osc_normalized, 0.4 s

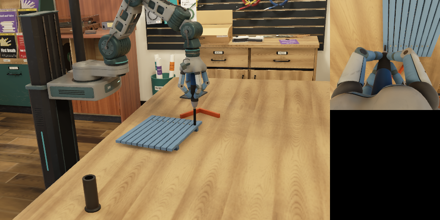R 616 -124 923, 2 -5 -100, -59 81 -5, 24, tips 0 -22 155, 20 0 155, 0 21 155, -21 0 155. Base. Camera 994 -1666 1400, -30 90 -32, 95 30 -5

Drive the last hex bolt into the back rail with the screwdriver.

[-0.040, 0.162, 0.001, -0.306, -0.078, -0.001, 0.89, 0.000, 0.000, 0.000, 0.000, 0.000, 0.000, 0.000, 0.001, -0.011, 0.000, 0.000, -0.006, 0.000, 0.000, 0.000]
